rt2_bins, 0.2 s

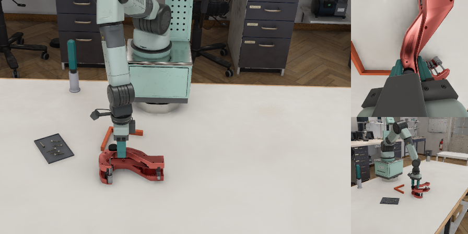R 426 -126 71, 0 0 -100, 100 4 0, 42. Camera 1730 -39 1091, -83 6 -56, 4 100 5

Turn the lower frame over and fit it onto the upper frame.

0 128 128 127 128 128 128 168
